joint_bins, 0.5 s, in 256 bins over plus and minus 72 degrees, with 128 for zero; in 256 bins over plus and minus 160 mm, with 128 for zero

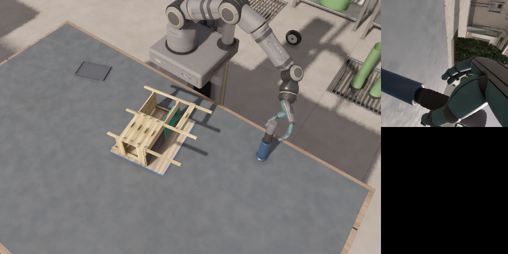R joints -89 56 2 71 -76 55 52, 216 553 154, 71 -28 -64, 35 94 -2, 63, tips 13 3 105, 17 77 106, 4 79 105. Torso joints 571. Base. Camera 972 724 1138, -48 -35 -81, -60 80 1

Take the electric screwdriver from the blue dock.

135 125 128 136 121 122 133 57 129 142 125 128 117 127 128 120 127 129 128 128 128
